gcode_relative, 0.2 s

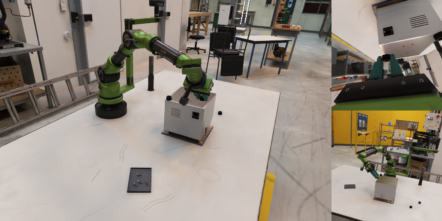R 512 -36 229, 0 71 -70, -100 0 0, 22. Camera 752 -830 563, -40 80 -45, 88 47 5

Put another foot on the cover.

G91 G1 X-0.7 Y-0.6 Z-14.2 A0.0 B0.0 C0.0 S16.4
